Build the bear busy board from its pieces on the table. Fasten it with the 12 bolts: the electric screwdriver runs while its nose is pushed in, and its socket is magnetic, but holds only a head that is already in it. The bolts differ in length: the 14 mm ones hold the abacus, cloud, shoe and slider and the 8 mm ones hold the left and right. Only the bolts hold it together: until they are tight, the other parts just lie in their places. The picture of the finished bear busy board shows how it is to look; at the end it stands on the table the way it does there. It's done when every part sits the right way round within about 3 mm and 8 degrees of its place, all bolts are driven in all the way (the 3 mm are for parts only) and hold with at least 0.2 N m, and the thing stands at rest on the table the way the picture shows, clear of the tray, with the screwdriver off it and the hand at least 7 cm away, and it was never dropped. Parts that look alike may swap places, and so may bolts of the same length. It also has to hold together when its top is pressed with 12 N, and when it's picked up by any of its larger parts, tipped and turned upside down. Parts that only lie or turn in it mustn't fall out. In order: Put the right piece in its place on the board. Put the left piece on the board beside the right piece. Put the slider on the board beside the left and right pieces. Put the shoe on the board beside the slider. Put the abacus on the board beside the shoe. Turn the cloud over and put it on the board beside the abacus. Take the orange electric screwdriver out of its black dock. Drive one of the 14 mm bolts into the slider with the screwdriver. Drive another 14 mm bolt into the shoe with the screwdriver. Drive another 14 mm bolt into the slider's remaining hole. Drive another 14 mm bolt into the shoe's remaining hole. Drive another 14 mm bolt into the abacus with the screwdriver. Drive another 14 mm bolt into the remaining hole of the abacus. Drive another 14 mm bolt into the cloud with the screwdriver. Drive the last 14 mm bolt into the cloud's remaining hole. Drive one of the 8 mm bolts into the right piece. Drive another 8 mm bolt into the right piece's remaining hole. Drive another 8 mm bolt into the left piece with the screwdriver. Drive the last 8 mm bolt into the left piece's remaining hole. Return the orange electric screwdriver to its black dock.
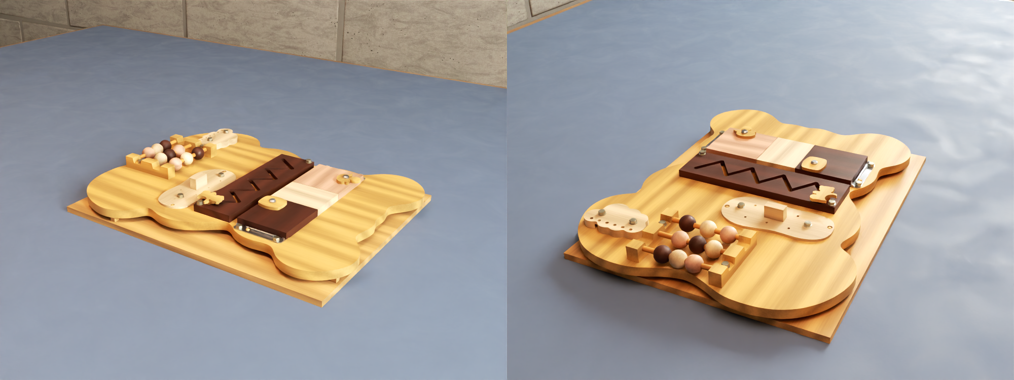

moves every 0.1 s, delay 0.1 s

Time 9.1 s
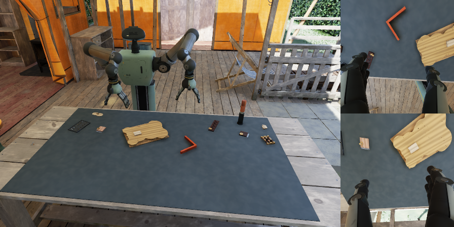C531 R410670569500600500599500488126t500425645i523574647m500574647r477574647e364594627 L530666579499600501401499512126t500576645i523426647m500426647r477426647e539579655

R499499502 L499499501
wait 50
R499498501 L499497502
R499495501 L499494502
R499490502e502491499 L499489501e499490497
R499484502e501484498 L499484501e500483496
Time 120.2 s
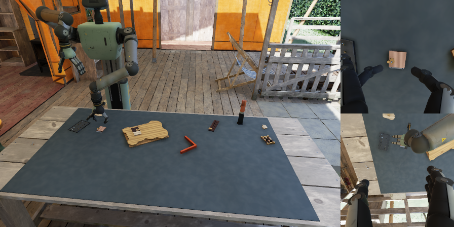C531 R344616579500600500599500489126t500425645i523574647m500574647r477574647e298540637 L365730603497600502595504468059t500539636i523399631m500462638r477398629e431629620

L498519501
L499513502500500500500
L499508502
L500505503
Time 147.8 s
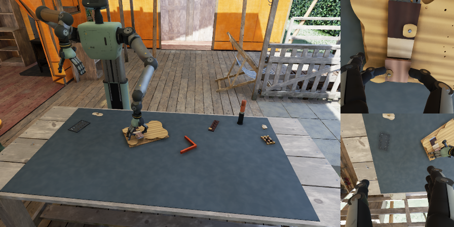C531 R345616579500600500599500489126t500425645i523574647m500574647r477574647e297540636 L442735570498600498591503540045t500533630i523422645m500470632r477423645e465623631

L499505501t500496498i500499500
L500501501i500498499m500506498r500498499
Li500497499r500497499
Li500497498
Lm500506498r500497499
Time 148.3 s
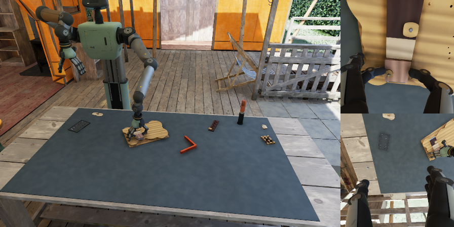C531 R345616579500600500599500489126t500425645i523574647m500574647r477574647e297540636 L442736570496600498591504540045t500532629i523419644m500469631r477419644e465624631

Li500498499r500498499
Li500498499
Lr500498499
hold
Li500499499
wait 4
Lm500505498
L500499502500500501500t500497499i500499500r500499499
L501500502500501503500i500498499r500498499
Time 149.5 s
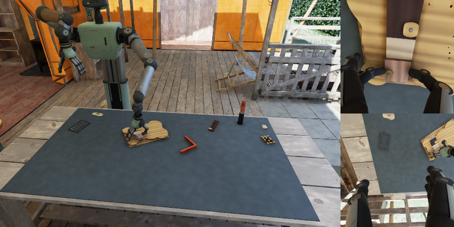C531 R345616579500600500599500489126t500425645i523574647m500574647r477574647e297540636 L442736570496600498591505540045t500532629i523416642m500469631r477416642e465624631

L500500502i500497499r500497498
L499500502500500501500r500497498
L499501503i500498499r500497498
L499502503i500498499m500504498
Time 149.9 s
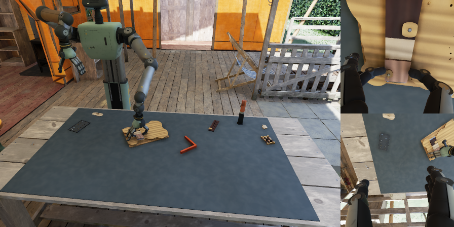C531 R345616579500600500599500489126t500425645i523574647m500574647r477574647e297540636 L442737570493600498591507540045t500532629i523413641m500469631r477413640e465624632

L499502502r500498499
L499501502i500498499
Li500499499
L499498501r500499499
L499498502m500505499
hold
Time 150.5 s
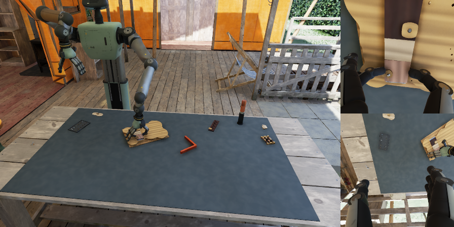C531 R345616578500600500599500489126t500425645i523574647m500574647r477574647e297540636 L442738570493600498592507540045t500532629i523411639m500469631r477411639e465624632

hold
hold
hold
hold
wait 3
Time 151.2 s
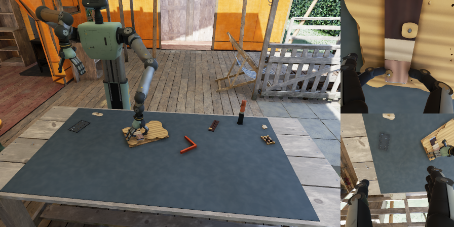C531 R345616578500600500599500489126t500425645i523574647m500574647r477574647e297540636 L442738570493600498591507540045t500532629i523411639m500469631r477411639e465624632

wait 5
Lt500498500m500504499
L499496502t500499500m500501500
L500494502t500501500m500499500
hold
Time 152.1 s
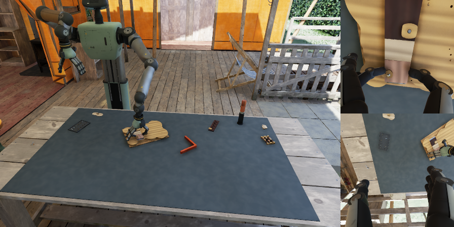C531 R345616578500600500599500489126t500425645i523574647m500574647r477574647e297540636 L442737571493600498592507540045t500532629i523411639m500469631r477411639e466624632

Lt500502500
Lt500504502i500495496m500496504r500495497
Lt500505504i500491494m500496505r500492494
Lt500504504i500490493m500497504r500490493
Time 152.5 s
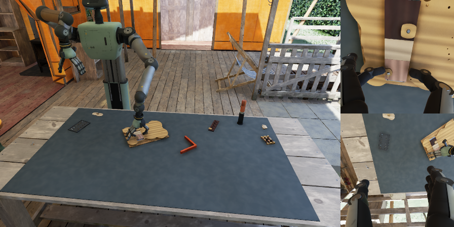C531 R345616579500600500599500489126t500425645i523574647m500574647r477574647e297540636 L443737571493600498591507540052t500535631i523407636m500465634r477407636e466624632

Li500492494r500492494
Lt500500501i500495496
Lr500496497
L499498501i500498498
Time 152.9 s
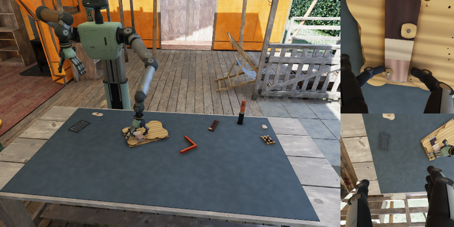C531 R345616579500600500599500489126t500425645i523574647m500574647r477574647e297540636 L442736570493600498591507540055t500537634i523398630m500465636r477399630e466624632

L499497501
L499495501
L500491501i500497497
L500486501
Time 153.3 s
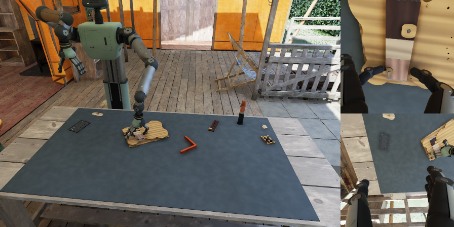C531 R345616578500600500599500489126t500425645i523574647m500574647r477574647e297540636 L442735570493600498591507540054t500537633i523401632m500465636r477397629e467623632

L500479501i500496496
L500474501i500496496
L500472501
L500474502
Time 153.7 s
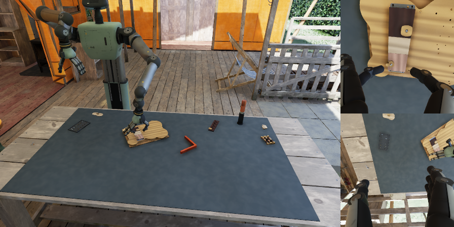C531 R345616579500600500599500489126t500425645i523574647m500574647r477574647e297540636 L443725570493600498591507540054t500537633i523400632m500465636r477397629e472618633

L500480501
L499487501
L499493501
hold
